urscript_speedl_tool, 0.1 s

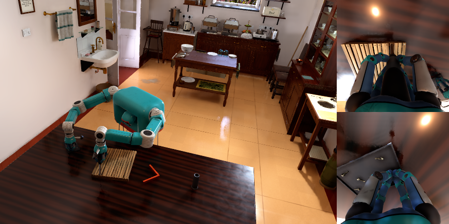R -654 1293 1594, 1 100 -1, -57 0 -82, 0, tips 0 -7 124, 7 0 124, 0 6 124, -6 0 124. L -363 1151 1329, -7 100 -3, -76 -8 -64, 22, tips 0 19 122, 19 0 122, 0 -17 122, -17 0 122. Base. Camera 2069, 4 49 87, 100 -8 0

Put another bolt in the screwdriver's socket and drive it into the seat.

speedl(in_tool([0.000, 0.000, 0.000, -0.01, -0.03, 0.04]), a=5) # right
rq_move(254) # right
set_thumb([0.000, 0.026, -0.015]) # right
set_index([-0.031, 0.000, -0.025]) # right
set_middle([0.000, -0.032, -0.025]) # right
set_ring([0.033, 0.000, -0.026]) # right
speedl(in_tool([0.000, 0.000, 0.000, 0.00, 0.00, 0.00]), a=5) # left
rq_move(239) # left
set_thumb([0.000, 0.000, 0.000]) # left
set_index([0.000, 0.000, 0.000]) # left
set_middle([0.000, 0.000, 0.000]) # left
set_ring([0.000, 0.000, 0.000]) # left
set_base([0.000, 0.000, 0.00])
